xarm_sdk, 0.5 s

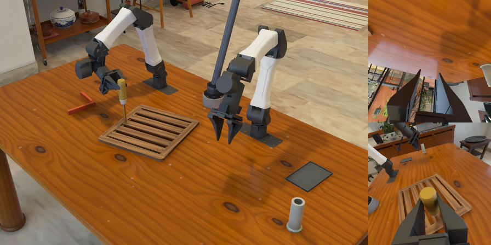R 391 -143 185, 5 92 -38, 100 -5 0, 31. L 346 366 148, 56 14 -81, -24 97 0, 40. Camera 1321 1198 1026, -58 -61 -54, -72 69 -2
right.set_servo_cartesian([391.3, -142.6, 185.4, -179.5, -67.5, 86.6])
right.set_gripper_position(353)
left.set_servo_cartesian([346.5, 366.1, 148.0, 179.8, 35.4, -166.3])
left.set_gripper_position(459)

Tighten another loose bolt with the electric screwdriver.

right.set_servo_cartesian([391.4, -142.1, 187.5, -179.5, -67.4, 86.5])
right.set_gripper_position(240)
left.set_servo_cartesian([346.4, 365.9, 147.8, 179.8, 35.4, -166.3])
